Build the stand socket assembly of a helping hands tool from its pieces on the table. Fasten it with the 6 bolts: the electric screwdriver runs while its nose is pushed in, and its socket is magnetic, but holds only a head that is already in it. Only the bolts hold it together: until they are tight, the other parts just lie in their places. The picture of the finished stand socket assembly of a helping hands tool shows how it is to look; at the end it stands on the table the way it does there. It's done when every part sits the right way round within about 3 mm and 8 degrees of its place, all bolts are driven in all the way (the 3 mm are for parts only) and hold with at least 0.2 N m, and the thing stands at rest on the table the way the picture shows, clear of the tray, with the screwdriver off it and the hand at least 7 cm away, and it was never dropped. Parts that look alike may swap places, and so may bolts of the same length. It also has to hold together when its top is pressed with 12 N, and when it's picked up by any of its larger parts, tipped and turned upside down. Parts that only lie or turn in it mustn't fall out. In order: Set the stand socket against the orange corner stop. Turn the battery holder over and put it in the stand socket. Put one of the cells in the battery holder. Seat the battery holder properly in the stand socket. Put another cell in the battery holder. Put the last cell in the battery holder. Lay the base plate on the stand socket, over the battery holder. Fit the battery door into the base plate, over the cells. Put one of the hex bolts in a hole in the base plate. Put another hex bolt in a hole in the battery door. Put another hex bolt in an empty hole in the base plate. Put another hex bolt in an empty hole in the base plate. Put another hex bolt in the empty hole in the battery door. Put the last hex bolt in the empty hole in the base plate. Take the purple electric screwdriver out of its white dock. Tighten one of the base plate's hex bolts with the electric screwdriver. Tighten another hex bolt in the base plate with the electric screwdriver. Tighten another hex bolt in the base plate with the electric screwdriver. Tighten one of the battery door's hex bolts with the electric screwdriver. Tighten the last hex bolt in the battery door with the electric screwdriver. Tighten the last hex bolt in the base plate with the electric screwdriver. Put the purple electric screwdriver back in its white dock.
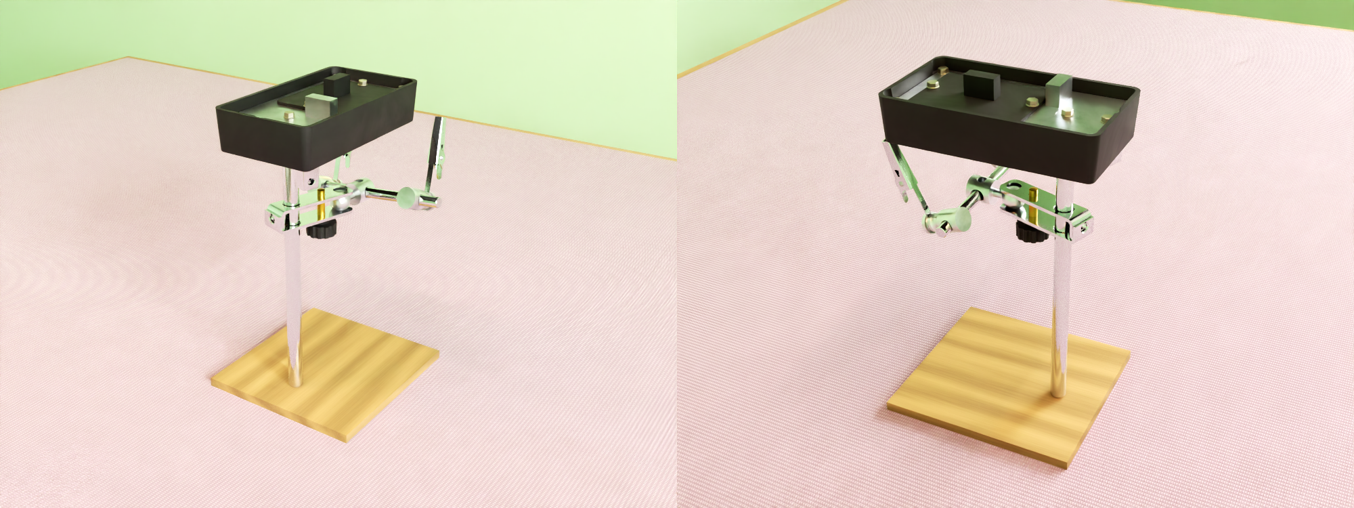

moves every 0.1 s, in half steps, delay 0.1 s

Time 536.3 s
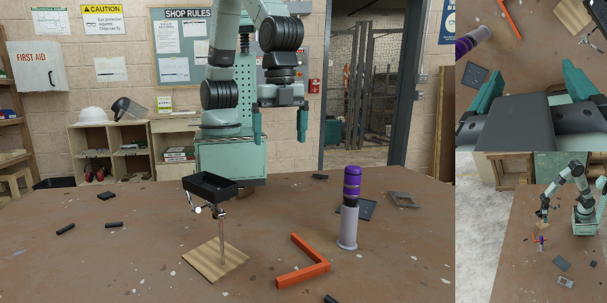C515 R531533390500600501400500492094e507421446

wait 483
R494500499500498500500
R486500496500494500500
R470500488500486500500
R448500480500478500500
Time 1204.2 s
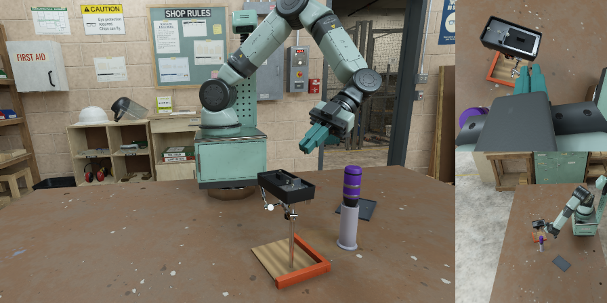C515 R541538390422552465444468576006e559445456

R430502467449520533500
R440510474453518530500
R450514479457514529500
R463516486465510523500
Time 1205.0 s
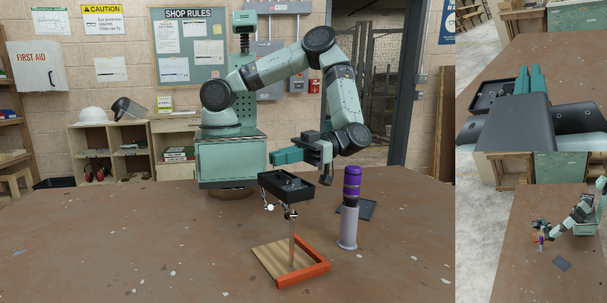C515 R525542383407508465464496593006e576474455

R500502500500500500500
hold
hold
hold
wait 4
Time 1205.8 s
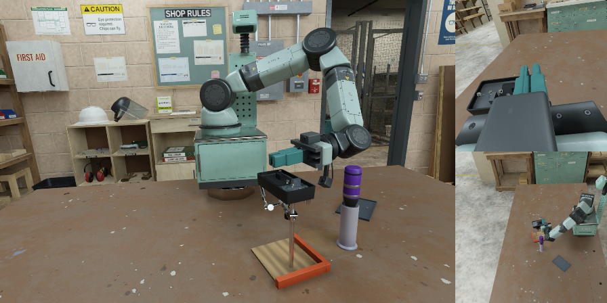C515 R525542383407508465464496593006e576474455

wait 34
R500502500
R503506500
R503510500
R503510500
R500508500
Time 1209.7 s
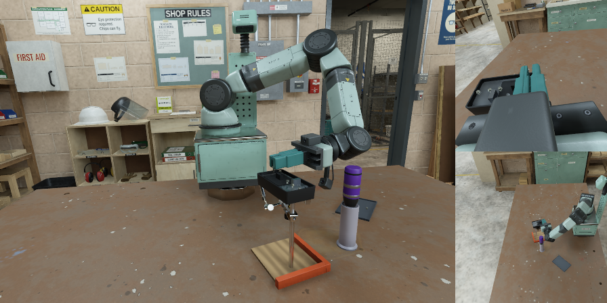C515 R525544384407508465464496593006e576475455

hold
R500502500
Re497498493
hold
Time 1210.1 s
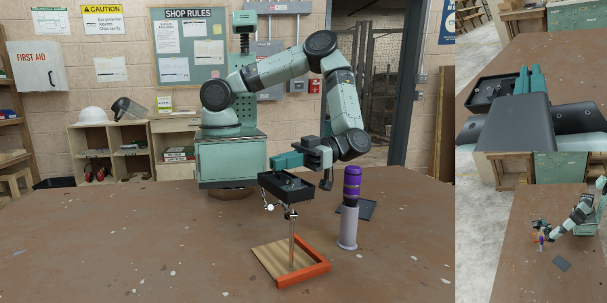C515 R525545384407508465464496593006e576476454

hold
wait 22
R499500498497500503500
R497500500495500507500
R498502501
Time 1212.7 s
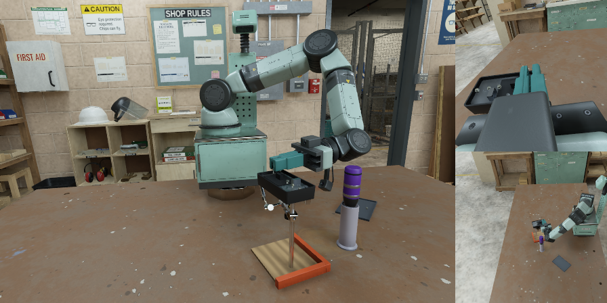C515 R525545383407506465464497593006e577477454

R500504500
R500506500
R498506501
R500504500
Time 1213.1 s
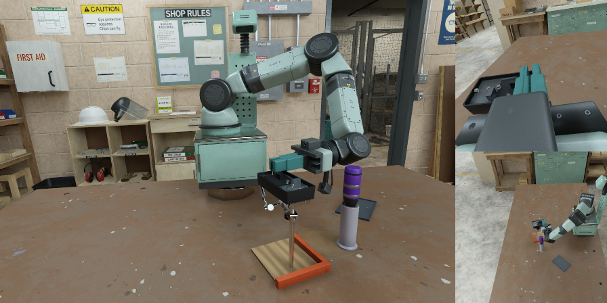C515 R525546384407504465465497593006e577478454

R500502500
hold
hold
hold
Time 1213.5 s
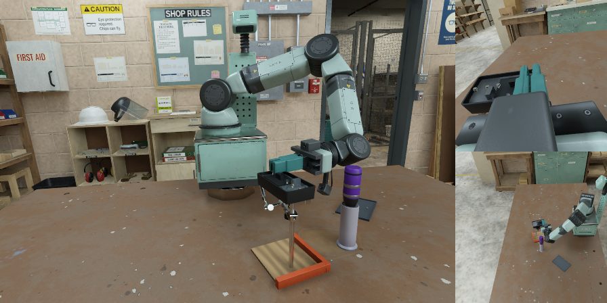C515 R525546384407504465465497593006e577478454

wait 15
R500500500500500500514
R500500500500500500505
hold
hold
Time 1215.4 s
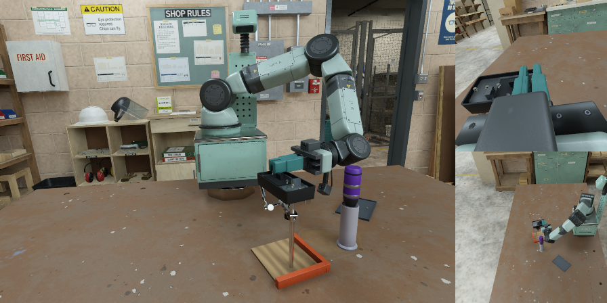C515 R525546384407504465465497593011e577478454

hold
hold
hold
hold
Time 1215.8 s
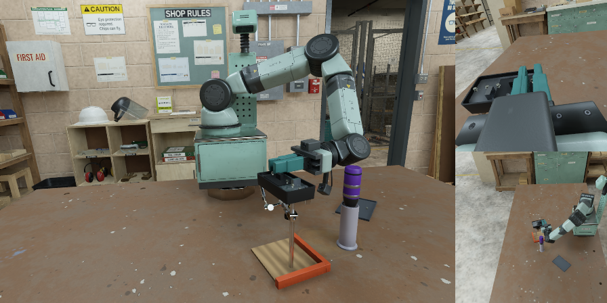C515 R525546384407504465465497593011e577478454

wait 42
R500498500
R500492500
R504484502502502499500
R511476507505504496500
R522472518510506490500
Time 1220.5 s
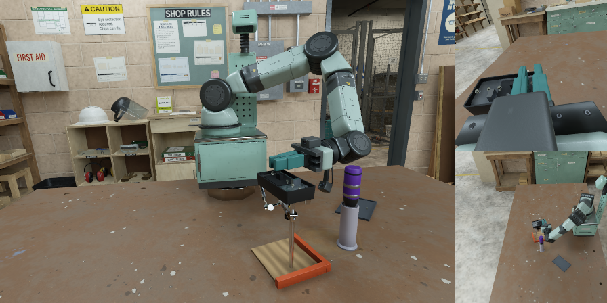C515 R526543384406506466466496594011e576475454

R538470528515512483500
R556472537520518477509
R573476546523524468500
R585482555524526460500
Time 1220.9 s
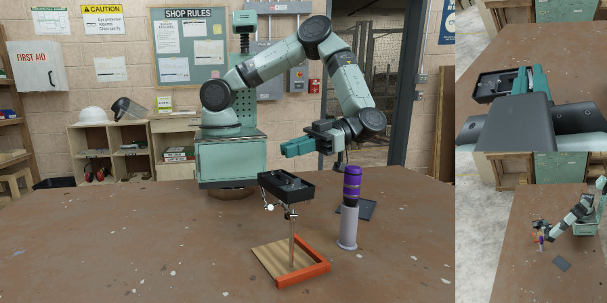C515 R537537392406526479476488596020e570462454

R593490559522528454500
R598498562518532449500
R601508562514534448500
R600520558507532448500
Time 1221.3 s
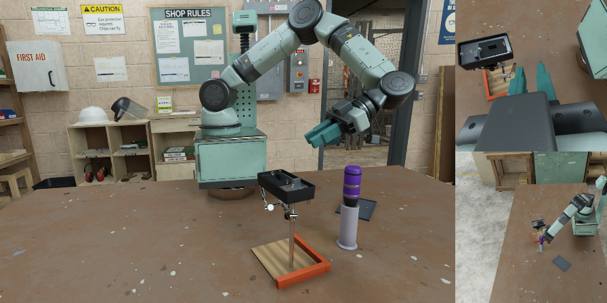C515 R557537405419558504491481598020e564453453

R599534556503532449500
R595548552497532451500
R593562549492534452500
R586572544488532456500
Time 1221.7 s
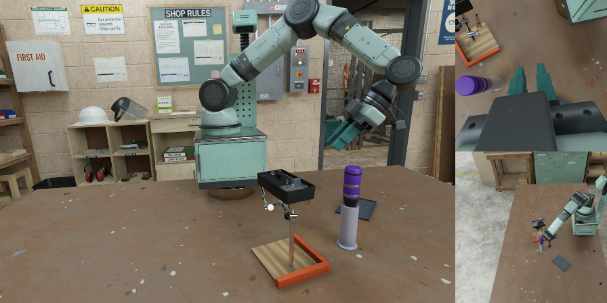C515 R577546415446582518506483598020e562450453

R582580542486532460500
R574586538484528464500
R570592536484528467500
R563594531482526471500
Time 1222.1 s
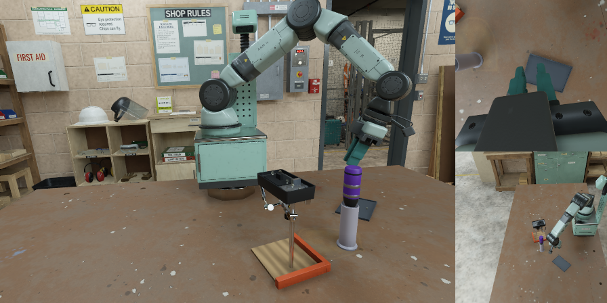C515 R593563424473595517523490597020e564452455

R560598526480526472500
R556596522480524475500
R549590517482522478500
R541582516485520481500
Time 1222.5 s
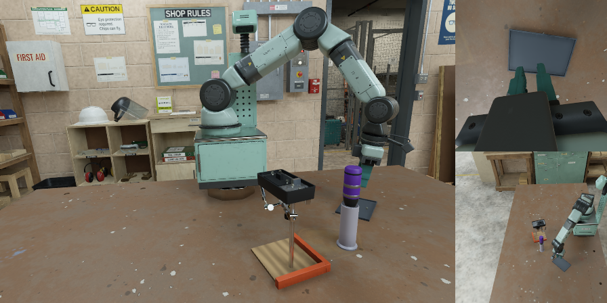C515 R604582428492599507538497592020e571461459

R532568511489516486500e528542522
R522550508492510491500
R511532504495506494500
R504516502
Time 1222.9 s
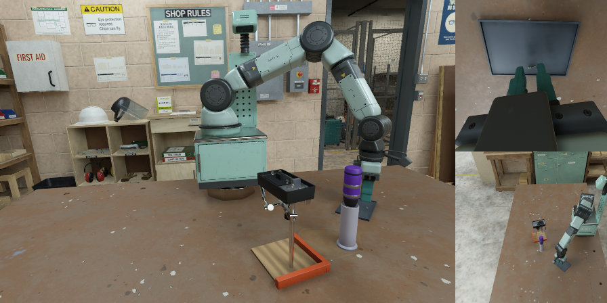C515 R609593430499600501545499589020e575468462

hold
hold
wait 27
R500502500
R500506500
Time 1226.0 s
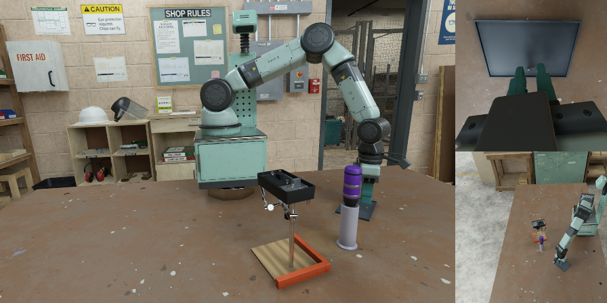C515 R609594430500600501546499589020e575468462

R499512498
R500516500
R498518501
R498518501
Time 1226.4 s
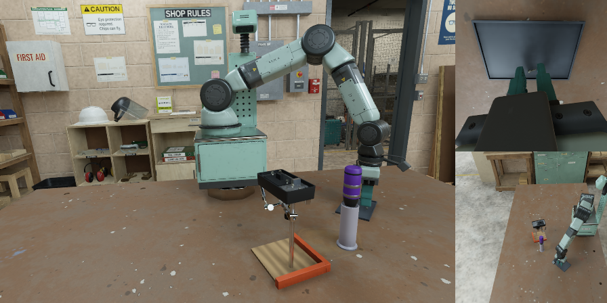C515 R609596430500600501546499589020e576470461

R500516500
R501512502
hold
hold
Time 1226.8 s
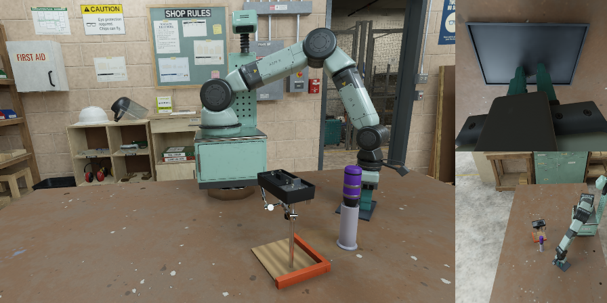C515 R609599430500600501546499589020e577472460

R500500500498500501480
hold
hold
hold
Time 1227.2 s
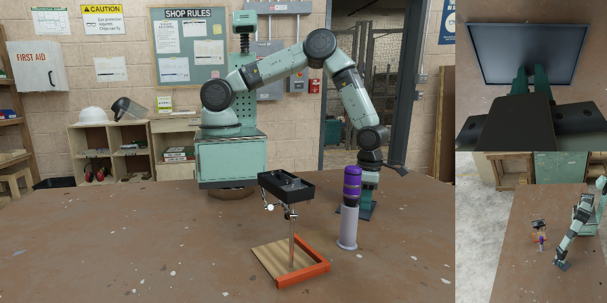C515 R609600430499600500546500589013e577473461

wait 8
R500498500
R500494500
R496488501
R493486503
R489490506
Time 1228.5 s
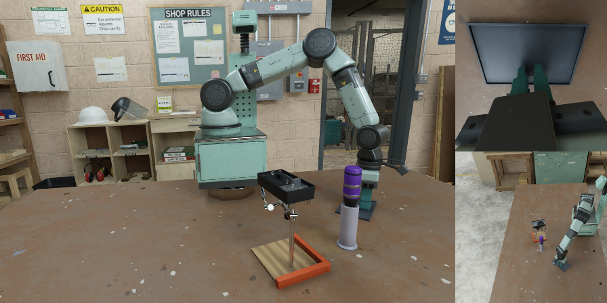C515 R609598431499600500546500589013e576471461

R488500507
R491508505
R494512502
R497512503
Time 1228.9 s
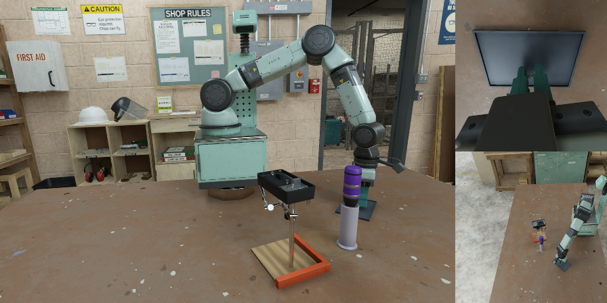C515 R607598432499600500546500589013e576470461

R498508501
hold
hold
hold
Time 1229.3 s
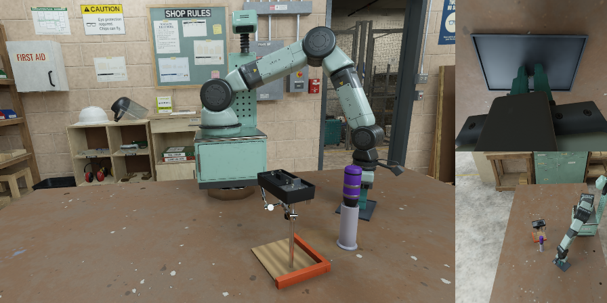C515 R606600432499600500546500589013e576471461

hold
hold
R502500499500500500514
R502500499500500500507
R500500500
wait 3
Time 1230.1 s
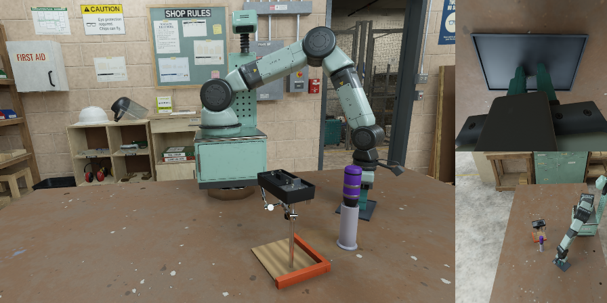C515 R606600432499600500546500589020e576471461

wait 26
R500494500
R500490500500498500500
R502486499500494500500
R499484498500486500500
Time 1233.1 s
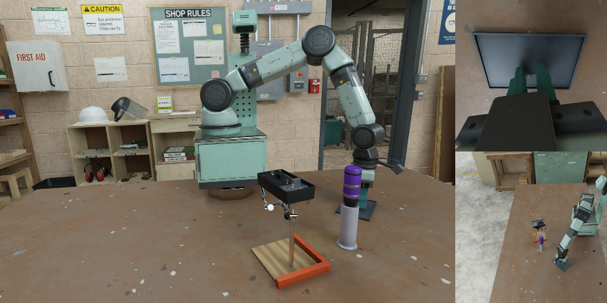C515 R606598432499600500544500590020e576470461

R499482498500474503500
R497482500500464503492
R496486498498452504500
R495492494498444504500
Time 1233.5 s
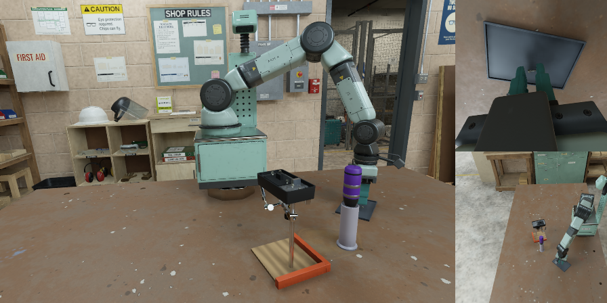C515 R606595432498600500525501597012e575467461

R498496494498442504500
R498496494500440503500
R498496494500442503500
R498496494498442504500
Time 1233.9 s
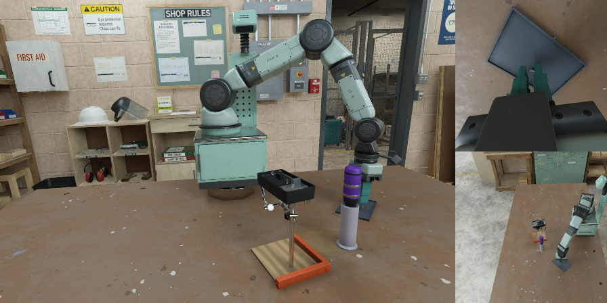C515 R605593430496600497478502597012e573466458

R501496494498442504500
R501496494499442506500
R502496493499440506500
R502496493498438504500
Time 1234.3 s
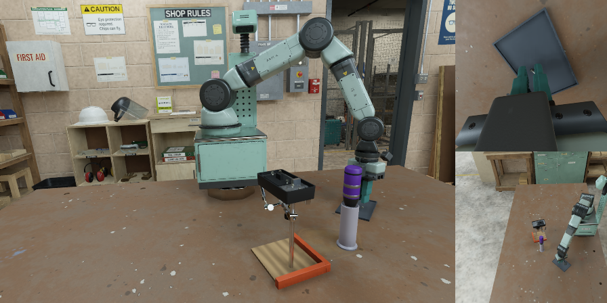C515 R605593429494600494439501579012e573465457

R501498492500444503500
R501502492500452503500
R503504495500464503500
R502506499500474503500
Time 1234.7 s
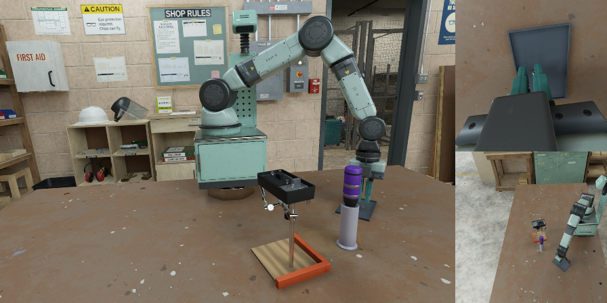C515 R606593427495600492416500554012e572465454

R500506500498486501500
R500506500500494500500
R500504500500498500500
hold
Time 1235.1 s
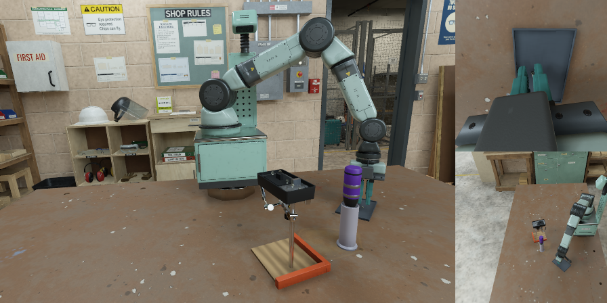C515 R606594427495599491411499546012e572466454

hold
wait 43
R500502500
R500506500
R500510500
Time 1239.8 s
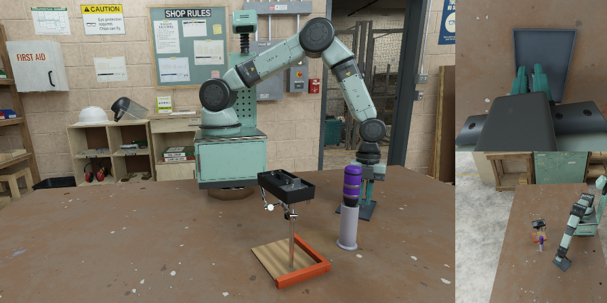C515 R606594427495599491411500546012e572466454

R500516500500502500500
R501518502
R501518502500502500500
R501514502
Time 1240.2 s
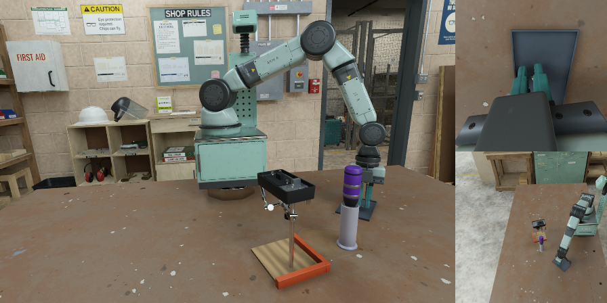C515 R606597427495599491412499547012e574469454

R500508500
R500504500
hold
R499500498
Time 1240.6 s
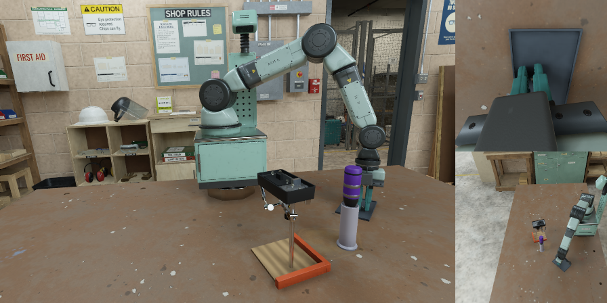C515 R606599427494599491412499547012e574470454

hold
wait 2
R500502500
R500506500
R500508500
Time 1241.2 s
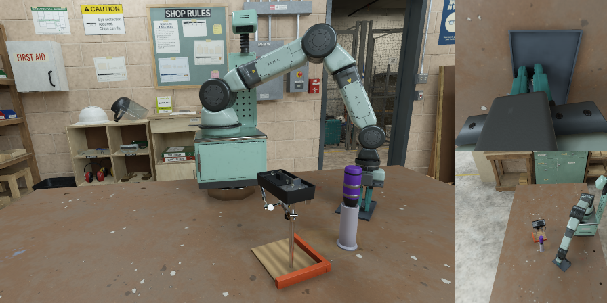C515 R606599427495599491412499547012e574470454

R500500500
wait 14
R500500500500500500488
hold
hold
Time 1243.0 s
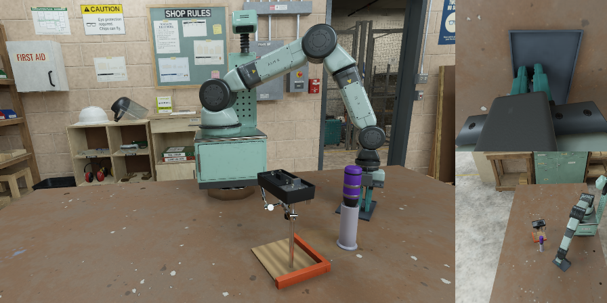C515 R606599427495599491412499547010e574470453

hold
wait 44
R500498500
R500492500
R497482500
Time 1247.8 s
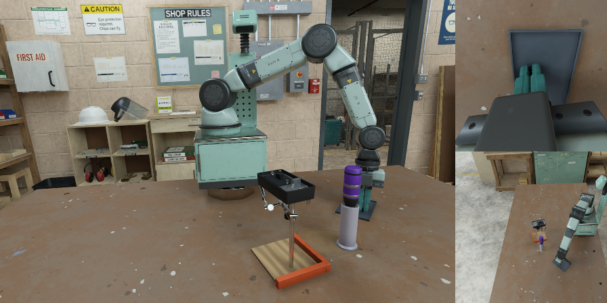C515 R606599427495599491412499547006e574470454

R492470496500502503500
R482456491498504507500
R470440485498504510500
R462428482494506512500
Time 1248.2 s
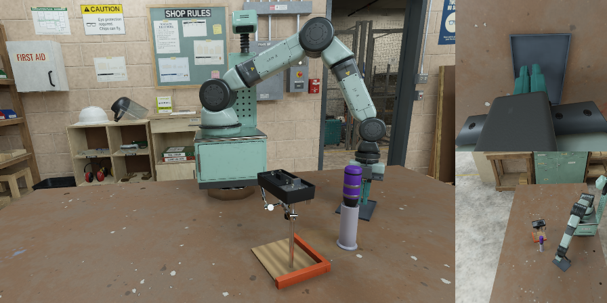C515 R603592426492599490413497549006e572465455

R457422475493508513500
R451418470493508516500
R443416464492510519500
R440416466491510520500
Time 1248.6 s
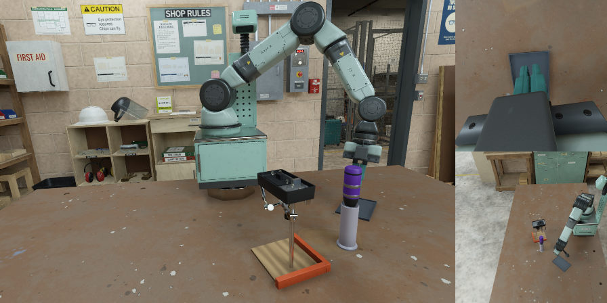C515 R592573420480597486417490554006e565452459

R438418468489512522500
R436420464489512522500
R430422461488512523500
R422426457486514524500
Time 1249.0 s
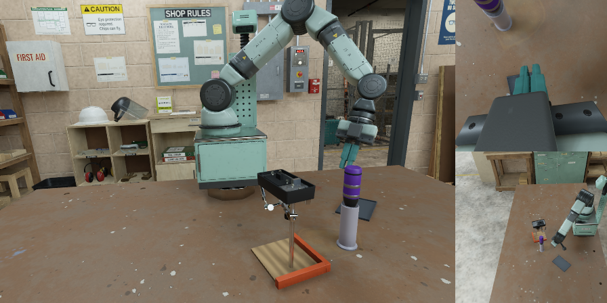C515 R578556412464591481424483562006e559443463

R422436460484514525500
R421442459483514527500
R417450454481514528500
R414458451477516529500
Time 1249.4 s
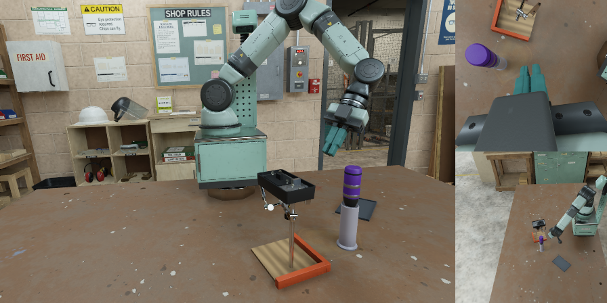C515 R562543403446581475434478572006e557441465

R413468452474516528500
R410480455473516530500
R405490455469516532500
R404498457466518535500
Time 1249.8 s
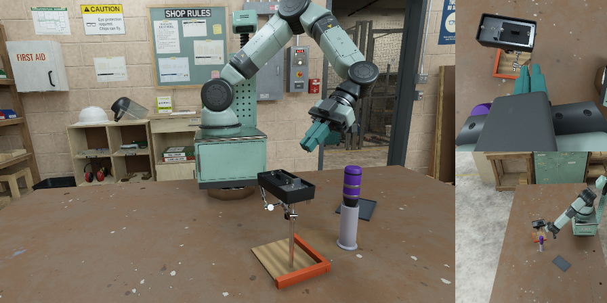C515 R543538393427561469448481583006e562446466

R409502460464516534500e555574495
R417508464465514533500
R422514467465512533500
R435516473468510528500
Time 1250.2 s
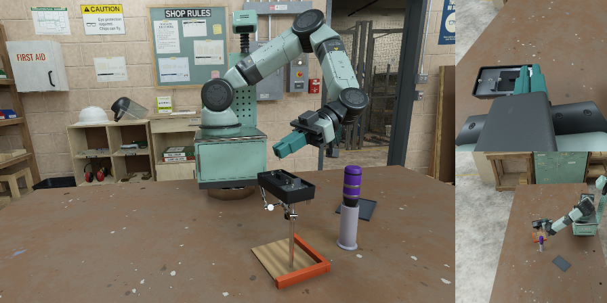C515 R525540386412533466461492592006e573463464

R451516480475506520500
R471514490486504511500
R486512496492502506500
R496508498
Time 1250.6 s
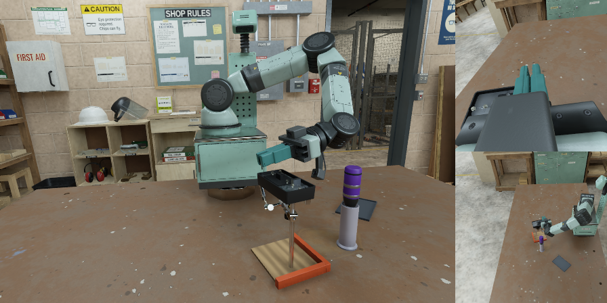C515 R517542383408519466465500594006e578475463

R500504500
R500502500
hold
hold
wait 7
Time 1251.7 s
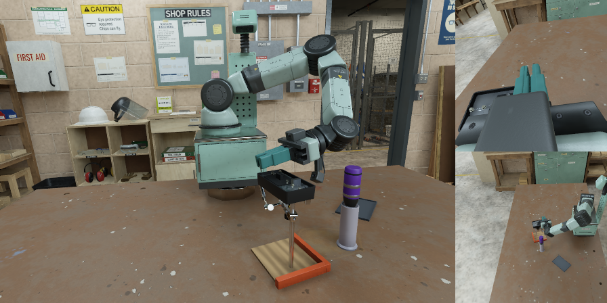C515 R517543383408519465465501594006e579477463

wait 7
R500502500
R500504500
R500508500
R500512500
R500510500
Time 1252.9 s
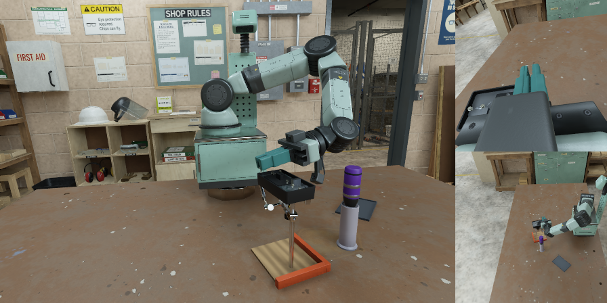C515 R517544383408518465465501594006e579478463

R500508500
hold
hold
hold
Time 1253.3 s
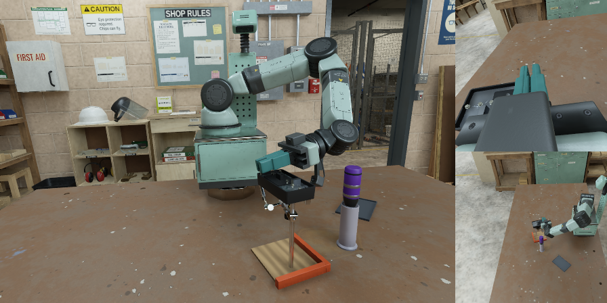C515 R517545383408519465465501594006e579479462

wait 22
R501500502503500497500
hold
R501502502
R500504500
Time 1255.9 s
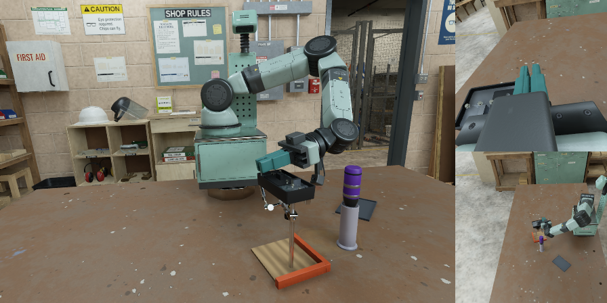C515 R517546383408520466465500594006e579478462

R500504500
R500504500
hold
hold
